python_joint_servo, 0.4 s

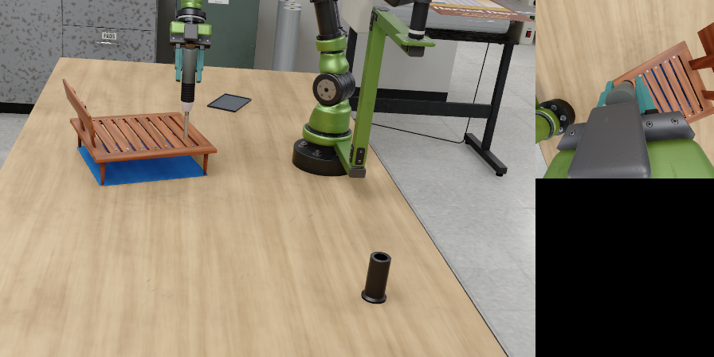R joints 38 12 47 100 -5 82 -112, 376 116 253, 0 44 -90, 100 0 0, 36. Camera 432 1802 748, -14 -90 -40, -99 11 10
arm.servo_j([0.663, 0.202, 0.818, 1.740, -0.087, 1.438, -1.949])
arm.gripper.move(0.036)

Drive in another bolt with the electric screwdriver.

arm.servo_j([0.553, 0.376, 0.840, 1.552, -0.237, 1.449, -1.802])
arm.gripper.move(0.027)
